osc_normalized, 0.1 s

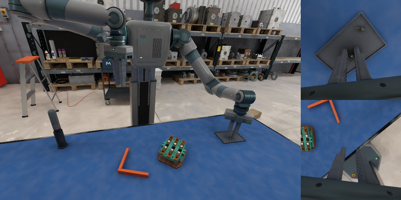R 456 -228 338, 0 0 -100, -77 -64 0, 24. L 578 395 15, 0 0 -100, 60 80 0, 16. Base. Camera 1069 -253 551, -86 24 -44, 25 97 4

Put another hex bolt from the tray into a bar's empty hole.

[0.000, 0.000, 0.000, 0.000, 0.000, 0.000, 0.62, 0.000, 0.000, 0.000, 0.000, 0.000, 0.000, 1.00, 0.000, 0.000, 0.000]
